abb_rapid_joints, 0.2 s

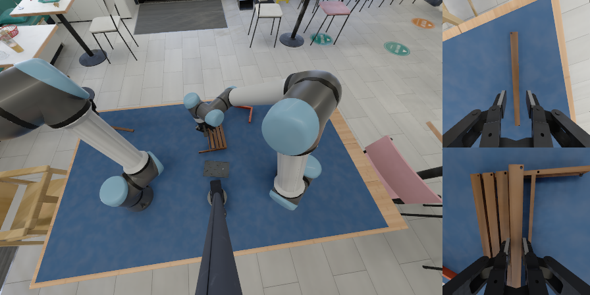R joints 42 22 107 121 100 40, 393 1 62, 0 -22 -97, -5 97 -22, 18. L joints -42 16 107 123 90 -152, 556 688 120, 0 0 -100, 94 -34 0, 34. Camera -99 -8 843, 43 -6 -90, -13 -99 0
T_ROB_R: MoveAbsJ [41.7,22.1,106.9,120.6,99.9,39.8], vmax, fine, tool0;
T_ROB_R: g_MoveTo 17.6;
T_ROB_L: MoveAbsJ [-42.2,16.0,106.7,122.7,89.7,-152.0], vmax, fine, tool0;
T_ROB_L: g_MoveTo 33.7;

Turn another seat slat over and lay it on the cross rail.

T_ROB_R: MoveAbsJ [41.7,22.4,107.1,121.1,99.9,39.8], vmax, fine, tool0;
T_ROB_R: g_MoveTo 7.7;
